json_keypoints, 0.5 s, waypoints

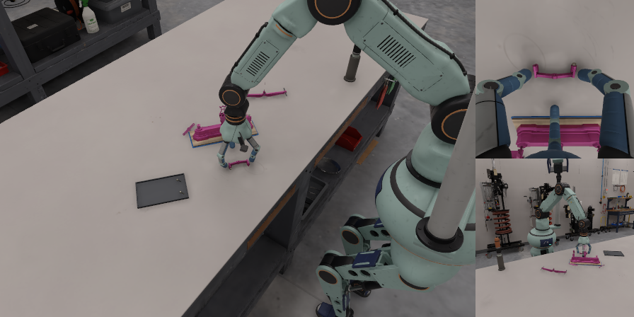R 468 164 20, -1 0 -100, 93 38 -1, 83, tips 0 -50 147, 43 25 147, -43 25 146. Base. Camera -13 787 836, 42 -55 -73, -80 -60 -1
{"arm": {"points": [468.6, 163.7, 140.1, 420.1, 144.4, 20.4, 515.5, 183.3, 19.8], "thumb": [0.0, -49.8, 146.8], "index": [42.8, 24.9, 146.9], "middle": [-42.7, 24.5, 146.4]}, "base": [0.0, 0.0, 0.000]}

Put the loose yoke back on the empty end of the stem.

{"arm": {"points": [468.7, 164.0, 134.0, 419.8, 144.4, 14.2, 516.3, 183.8, 13.8], "thumb": [0.0, -49.4, 146.8], "index": [43.2, 25.3, 146.9], "middle": [-43.7, 25.3, 147.4]}}
